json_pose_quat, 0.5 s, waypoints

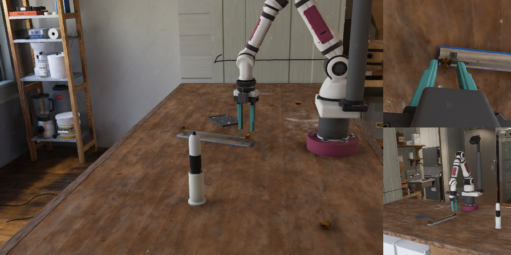R 299 -2 71, 0 0 -100, 96 -28 -1, 32. Camera 206 1356 516, 20 -93 -31, -98 -20 -4
{"arm": {"position": [0.299, -0.002, 0.071], "rotation": [0.002, -0.798, -0.602, 0.001], "gripper": 0.032}}

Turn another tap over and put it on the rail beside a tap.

{"arm": {"position": [0.305, 0.185, 0.073], "rotation": [0.086, -0.708, -0.697, -0.072]}}
